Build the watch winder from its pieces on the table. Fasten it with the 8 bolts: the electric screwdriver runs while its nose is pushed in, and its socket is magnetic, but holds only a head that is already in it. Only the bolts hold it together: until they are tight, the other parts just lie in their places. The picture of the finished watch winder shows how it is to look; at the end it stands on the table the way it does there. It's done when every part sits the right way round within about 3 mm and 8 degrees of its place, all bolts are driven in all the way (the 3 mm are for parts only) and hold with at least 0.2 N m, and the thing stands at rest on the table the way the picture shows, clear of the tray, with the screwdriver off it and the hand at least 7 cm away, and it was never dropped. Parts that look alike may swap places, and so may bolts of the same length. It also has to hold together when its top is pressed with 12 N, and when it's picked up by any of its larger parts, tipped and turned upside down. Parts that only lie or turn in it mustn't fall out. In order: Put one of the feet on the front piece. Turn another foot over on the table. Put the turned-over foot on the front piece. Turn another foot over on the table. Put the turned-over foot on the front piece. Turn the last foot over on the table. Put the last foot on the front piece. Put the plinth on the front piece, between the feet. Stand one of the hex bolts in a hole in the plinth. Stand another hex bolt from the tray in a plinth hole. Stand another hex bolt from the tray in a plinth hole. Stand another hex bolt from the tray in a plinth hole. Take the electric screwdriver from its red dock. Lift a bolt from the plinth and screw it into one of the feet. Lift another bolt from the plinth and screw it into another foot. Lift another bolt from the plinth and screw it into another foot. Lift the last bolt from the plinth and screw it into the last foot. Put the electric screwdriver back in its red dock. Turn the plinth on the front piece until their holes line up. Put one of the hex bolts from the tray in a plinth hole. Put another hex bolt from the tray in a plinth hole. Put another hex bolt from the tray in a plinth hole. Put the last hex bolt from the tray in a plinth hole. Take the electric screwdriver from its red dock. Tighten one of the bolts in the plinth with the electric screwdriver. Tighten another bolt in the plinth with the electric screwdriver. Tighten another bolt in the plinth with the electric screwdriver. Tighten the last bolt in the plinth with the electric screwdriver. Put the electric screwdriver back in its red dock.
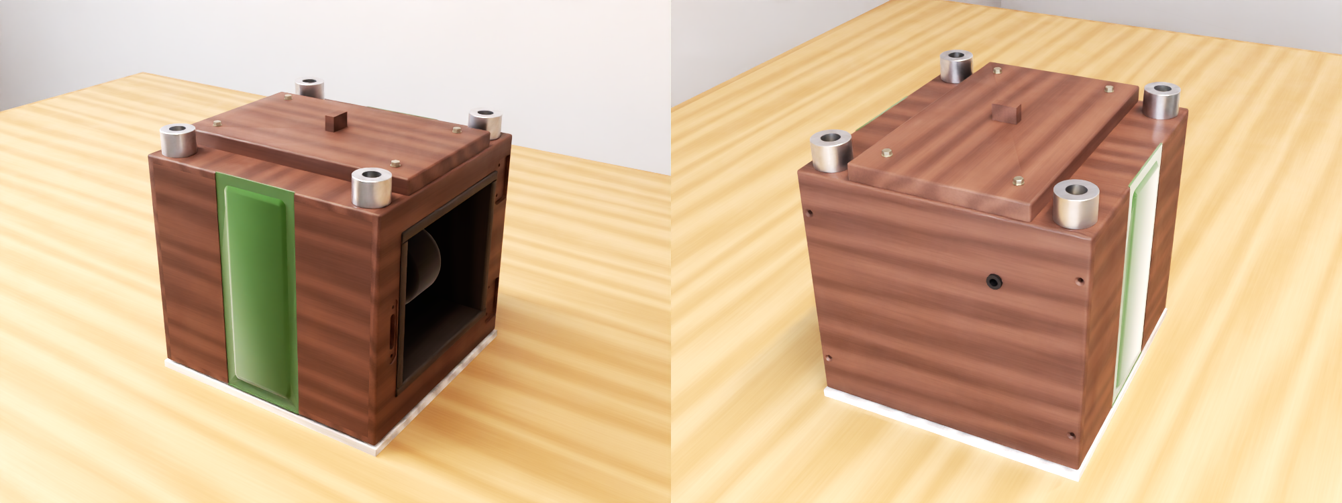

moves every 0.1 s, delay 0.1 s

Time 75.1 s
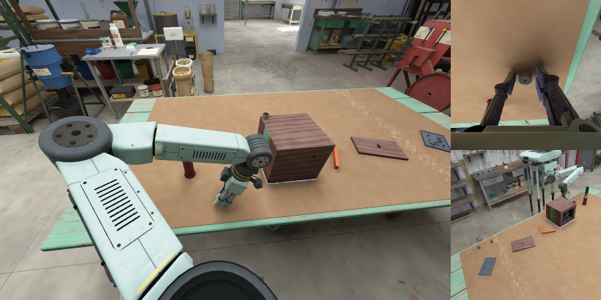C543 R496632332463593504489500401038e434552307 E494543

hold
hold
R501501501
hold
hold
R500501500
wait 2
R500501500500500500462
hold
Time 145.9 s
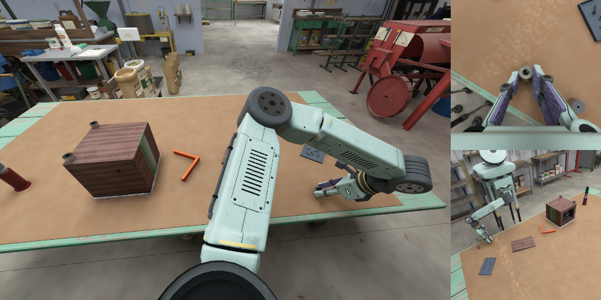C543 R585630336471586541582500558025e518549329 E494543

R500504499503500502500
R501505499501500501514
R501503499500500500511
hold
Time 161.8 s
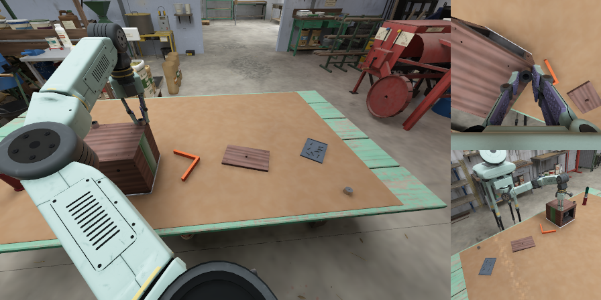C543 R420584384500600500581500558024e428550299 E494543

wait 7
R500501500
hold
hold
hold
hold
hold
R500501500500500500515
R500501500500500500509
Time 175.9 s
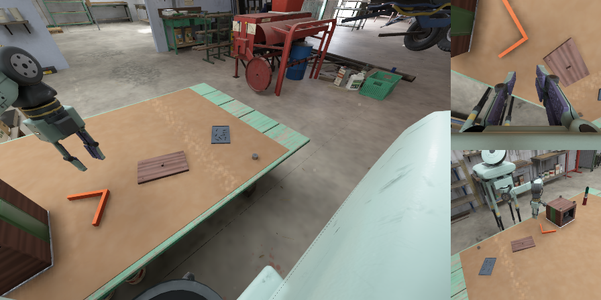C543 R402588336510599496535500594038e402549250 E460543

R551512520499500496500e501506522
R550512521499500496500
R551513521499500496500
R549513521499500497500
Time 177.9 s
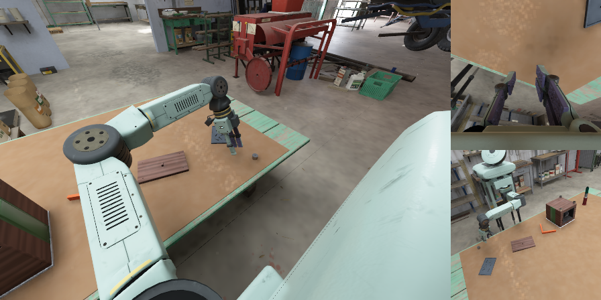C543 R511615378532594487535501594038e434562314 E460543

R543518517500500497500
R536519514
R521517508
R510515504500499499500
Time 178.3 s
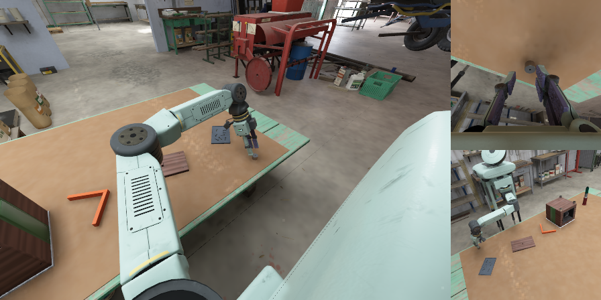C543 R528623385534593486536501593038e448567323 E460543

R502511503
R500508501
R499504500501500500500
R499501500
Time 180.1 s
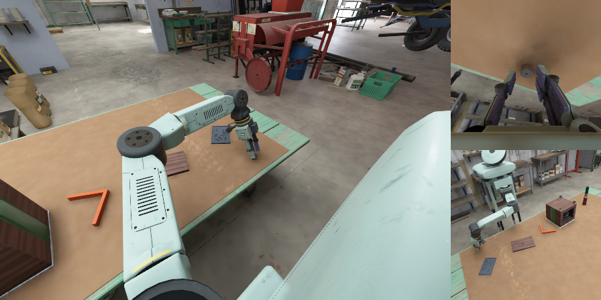C543 R529628386535593487535500594038e449570324 E460543

R500505501
R500505500
R500505500
R500506500
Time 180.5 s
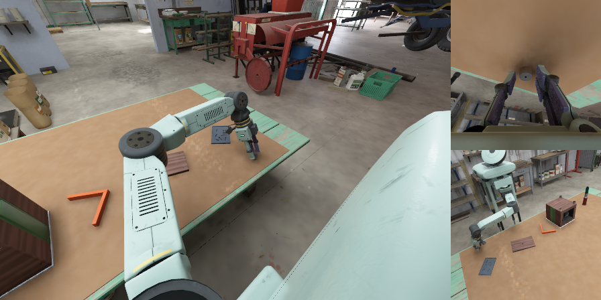C543 R529630386535593487535500594038e450571325 E460543

R500506500
R500505500
R500504500
R500500500
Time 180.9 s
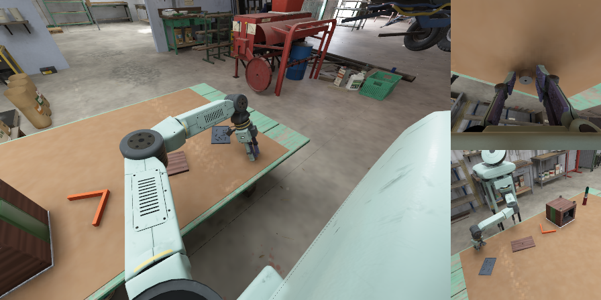C543 R529632386535593487535500594038e450572325 E460543

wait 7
R500501500
hold
hold
hold
hold
hold
R500501500500500500462
hold
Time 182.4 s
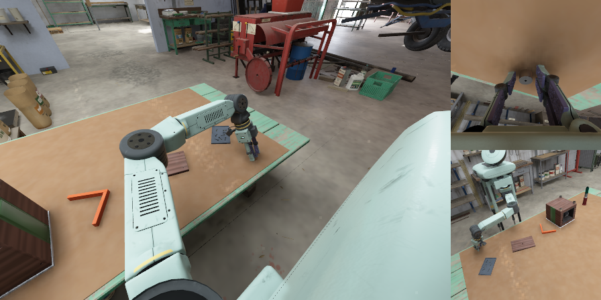C543 R529632386535593487535500594038e449572325 E460543

hold
hold
hold
hold
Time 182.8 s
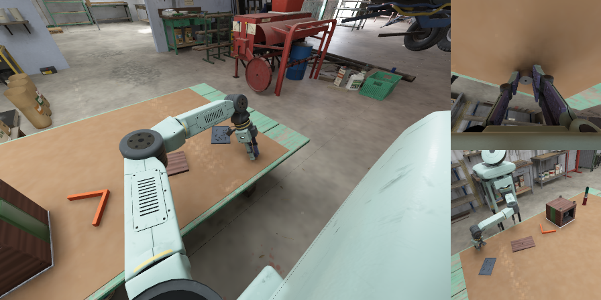C543 R529632386535593487535499594025e449572325 E460543

hold
hold
hold
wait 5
R500499499500500501500
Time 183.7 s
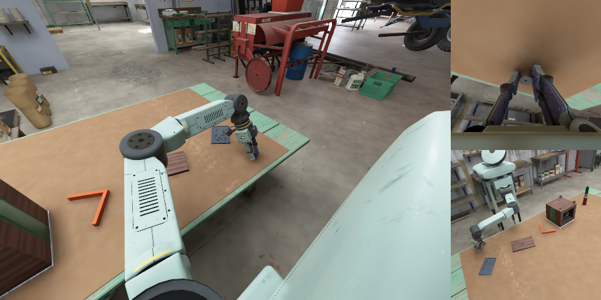C543 R529632386535593487535500594025e449572325 E460543

R501494500501500503500
R502491500502500507500
R503493499504500512500
R503497499506500515500
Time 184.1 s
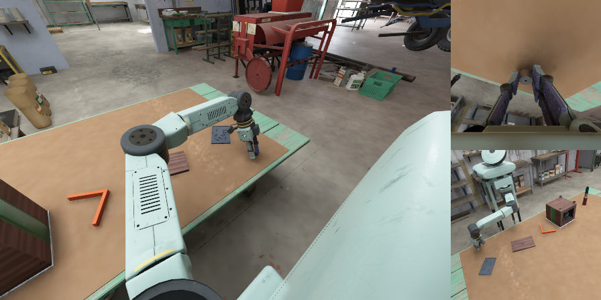C543 R530629386526596490535500594025e453567325 E460543

R502498500507500517500
R502498499506500517500
R503498499506500518500
R503498499506500517500
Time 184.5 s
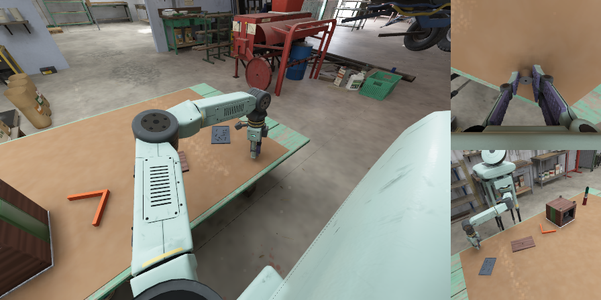C543 R531629385504600498535500594025e459560327 E460543

R503498498507500517500
R503499498507500517500
R503500498506500517500
R503501498506500517500
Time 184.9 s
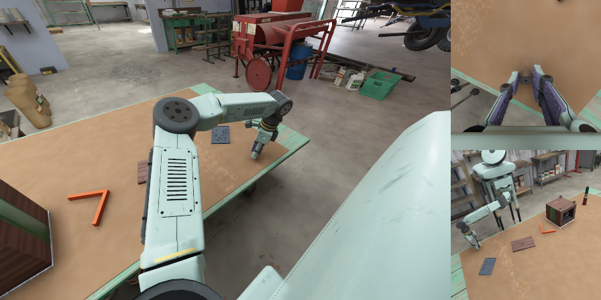C543 R532628385479597508535500594025e471554328 E460543

R503501499507501518500
R502500500506500517500
R503500499506500517500
R503501499506500518500
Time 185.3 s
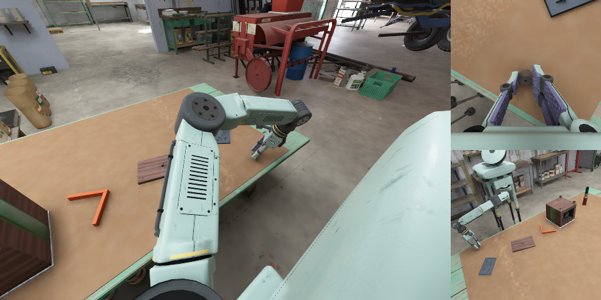C543 R533628384455588516535500594025e484551329 E460543

R503502499507500518500
R503502499507500517500
R502502499507500517500
R503501499506500517500
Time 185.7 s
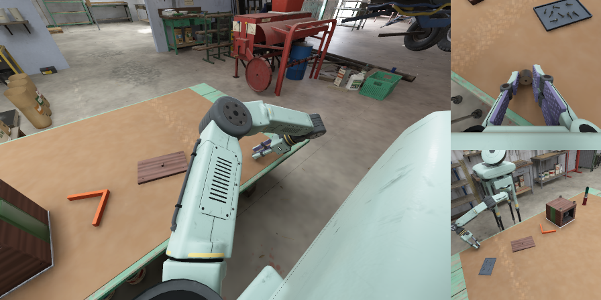C543 R534629384435572524535500594025e498554329 E460543

R503501499506500515500
R502501499505501513500
R501502499503501509500
R501503500502500506500
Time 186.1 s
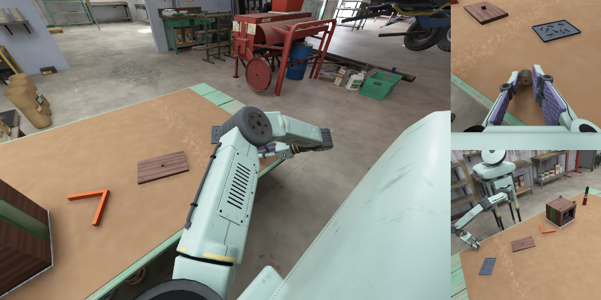C543 R535630383421553530535500594025e511559327 E460543

R500504500
R501504500501500502515
R500501500500500501511
R500500500
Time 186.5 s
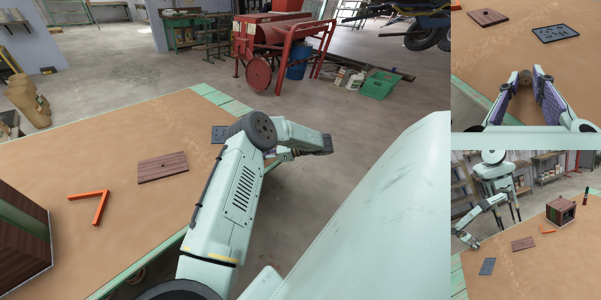C543 R535631384419550531535500594029e513561327 E460543

hold
hold
hold
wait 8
R500496500500500498500
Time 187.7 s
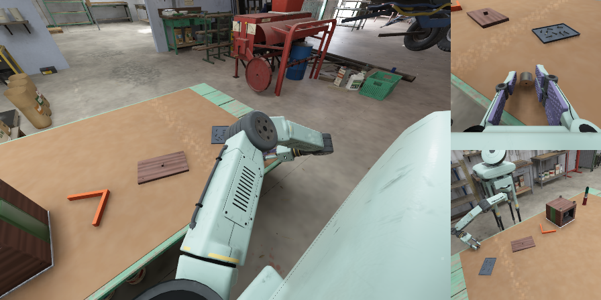C543 R535631384419550530535500594036e513561327 E460543

R500491499499500495500
R499491500496500490500
R498496500494500486500
R498498501494500484500
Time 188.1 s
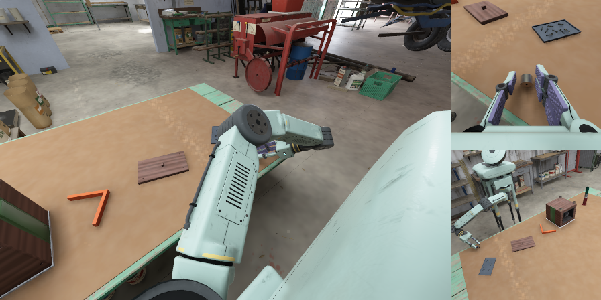C543 R535628384425559528535500594036e509557328 E460543

R499499501494500483500
R499499501493500482500
R499498501493499482500
R498499500494499483500
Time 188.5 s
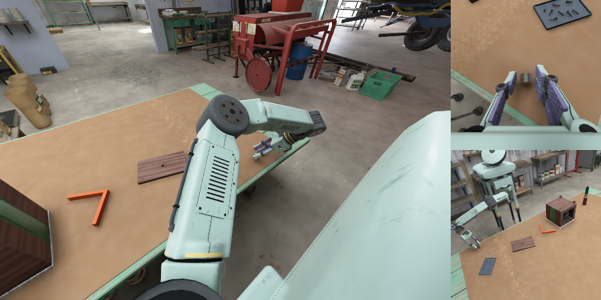C543 R534628384442579522535500594036e496553328 E460543

R498500500494500483500
R498500501493500483500
R498500501493500483500
R498500501494500483500
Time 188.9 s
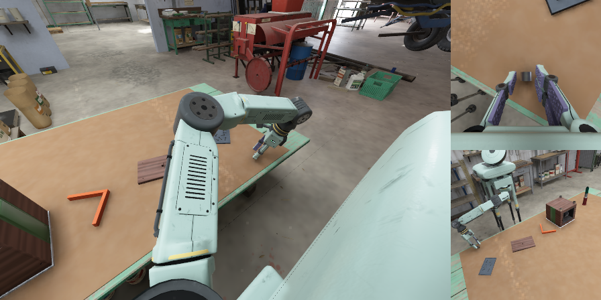C543 R534627384464592513535500594036e483551328 E460543

R498500501494500483500
R498499501494500483500
R497499501493500483500
R497500500493500483500
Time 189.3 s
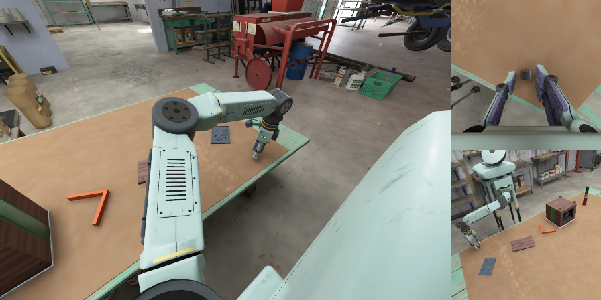C543 R533627384488599505535500594036e470554328 E460543

R498501501494499483500
R498501501494499483500
R498501501494500483500
R498501501493500482500
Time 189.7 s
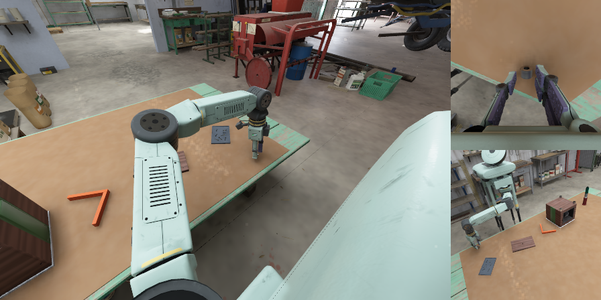C543 R532627385513599495534500594036e459560326 E460543

R498501501493500482500
R498502501494500483500
R498502501494500483500
R497502501494500483500
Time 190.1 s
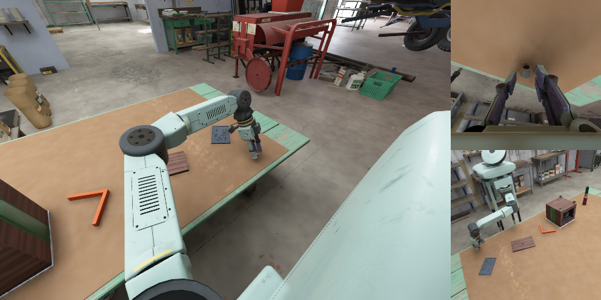C543 R531628385537592486534500594036e450569325 E460543

R498502501494500483500
R498502501494500483500
R499502501494500485500
R499503501496500489500
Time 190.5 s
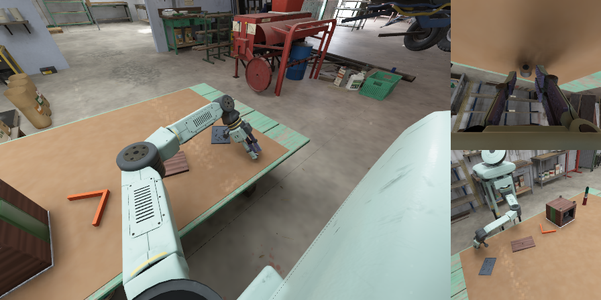C543 R530628385559578479535500594036e445581323 E460543

R500502500497500493500
R500503499498500496500
R500503499499500498500
hold
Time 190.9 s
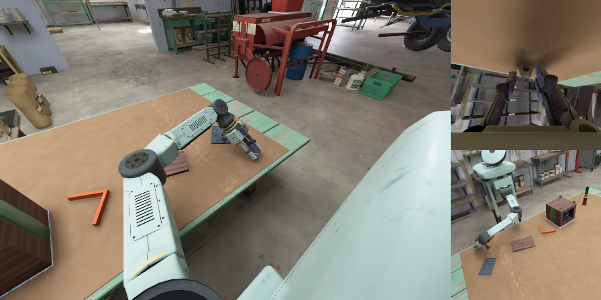C543 R530630385566571476535500594036e445587322 E460543

hold
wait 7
R500502500
R500504500
R500505500
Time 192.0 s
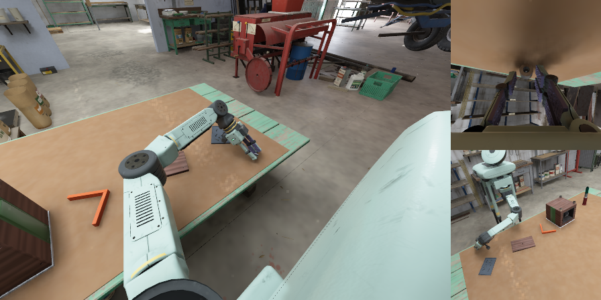C543 R530630385566571476535500594036e445587322 E460543

R500505501
R500500500
hold
hold
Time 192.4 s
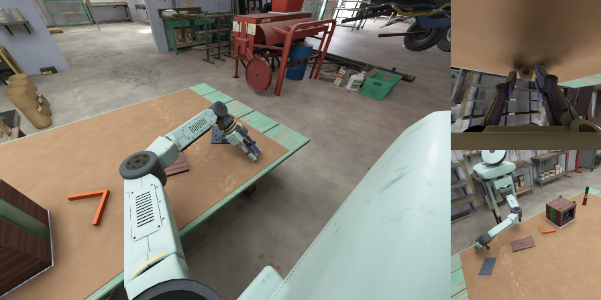C543 R530631385566571476535500594036e445588322 E460543

hold
hold
hold
hold
hold
R500501501
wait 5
R500502500500499500464
hold
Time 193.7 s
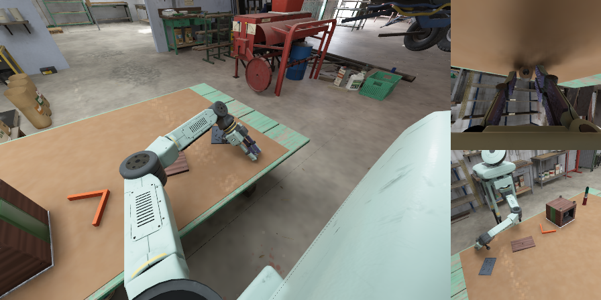C543 R530631386566571475535500594036e445588322 E460543

R500501500500500500500
hold
hold
hold
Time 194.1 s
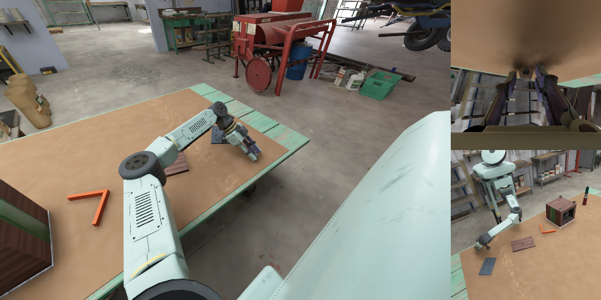C543 R530631386566571476534500594035e444588322 E460543

hold
hold
hold
hold
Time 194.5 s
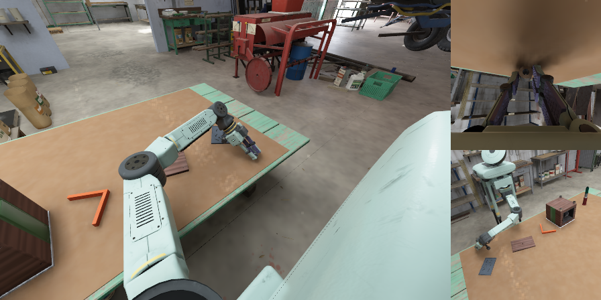C543 R530631386567571476534500594025e444588322 E460543

hold
hold
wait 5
R500496499501500503500
R501493499502500507500
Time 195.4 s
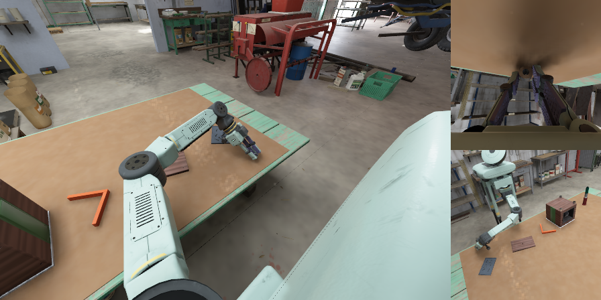C543 R530631386566571476534500594025e444588322 E460543

R502493500504500512500
R503497500506500516500
R503499500506500517500
R503499499506500518500
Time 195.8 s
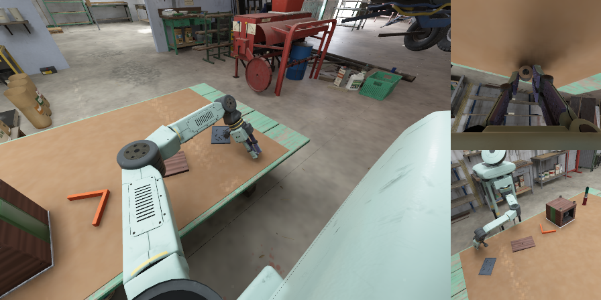C543 R531629385551584481534500594025e446580323 E460543

R503499499507500518500
R503499499507500519500
R503500499506500518500
R503500498507500518500
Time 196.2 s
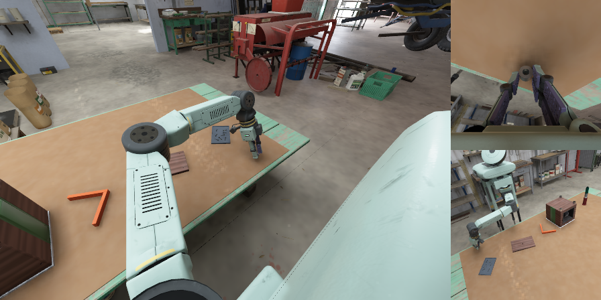C543 R532629385527596490534500594025e452568325 E460543

R503500498507500518500
R503499499507500518500
R503500499506500518500
R503500498506500518500
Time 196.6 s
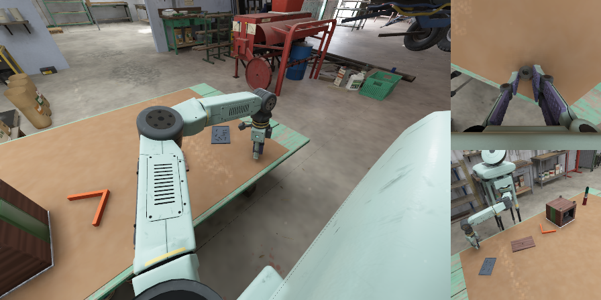C543 R533629385501600500534500594025e462558327 E460543

R503500498507500519500
R503501499507501518500
R503501499506501518500
R502501499506500518500
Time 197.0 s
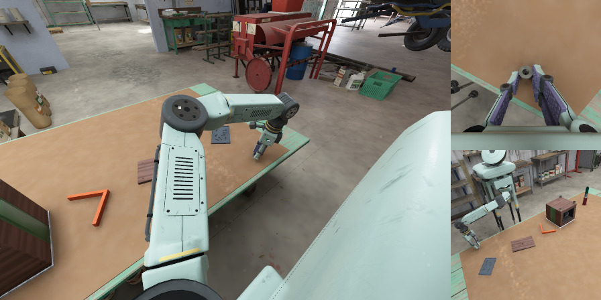C543 R534629384475596510535500594025e475553328 E460543

R502501499506500517500
R502502500505500515500
R501502500504500511500
R501503500503500507500
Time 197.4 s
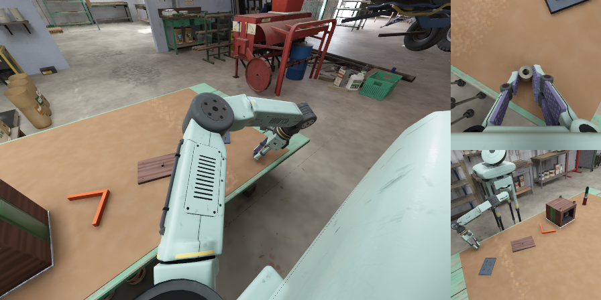C543 R535630384453587517534500594025e488552329 E460543

R500504500
R501505500501500501514
R500504500500500501511
hold
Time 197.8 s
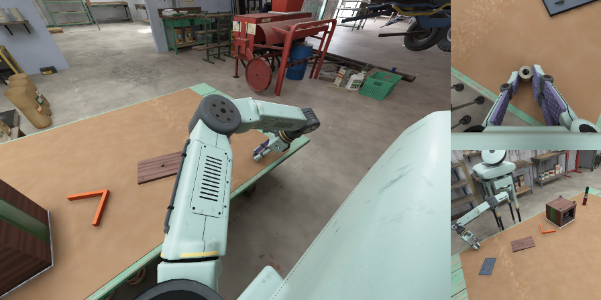C543 R536631384449584519534500594030e492553329 E460543

hold
hold
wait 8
R500499500500500499500
R499494500499500497500
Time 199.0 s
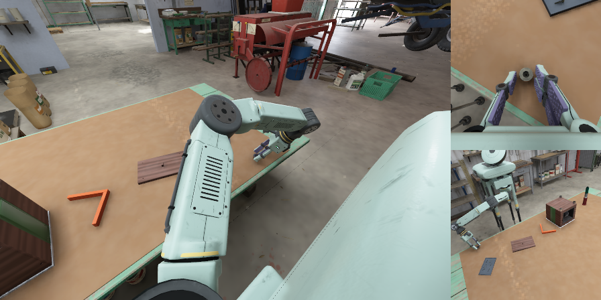C543 R536631384449584519534500594035e492553329 E460543

R499491501498500493500
R498493501496500489500
R497497501494500486500
R497498501494500484500
